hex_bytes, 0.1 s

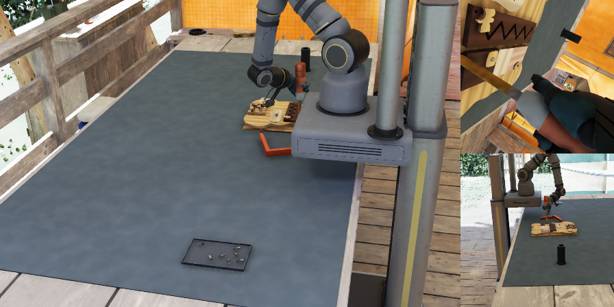R 246 695 1774, 91 39 -13, 11 7 99, 0, tips 58 79 65, 17 26 69, 4 21 57. Base. Camera 831, -2 46 89, 100 4 0

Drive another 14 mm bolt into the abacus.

7EB7FD7F7800800800FFF800800800800800800800800800800800800
